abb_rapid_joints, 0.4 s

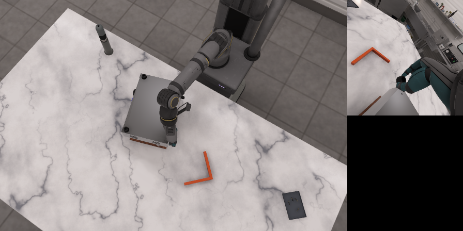R joints -16 34 -26 56 40 65 -46, 618 82 955, 0 0 -100, 82 57 0, 8, tips 13 25 104, 13 55 105, 5 38 54. Torso joints 378. Base. Camera 843 228 2072, -27 -17 -95, -54 84 0
MoveAbsJ [-15.7,34.2,-25.8,56.3,39.7,64.5,-45.6], vmax, fine, tool0;
g_MoveTo 8.5;
Set_thumb [12.8,25.0,104.4];
Set_index [13.0,54.5,105.3];
Set_middle [5.3,37.7,53.9];
Set_torso [377.7];
Set_base [0.0,0.0,0.0];

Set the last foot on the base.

MoveAbsJ [-10.6,37.4,-26.5,49.7,40.5,67.6,-43.4], vmax, fine, tool0;
g_MoveTo 0.0;
Set_thumb [13.0,31.6,102.9];
Set_index [13.8,47.9,103.9];
Set_middle [5.3,37.7,53.8];
Set_base [0.1,-0.2,0.0];
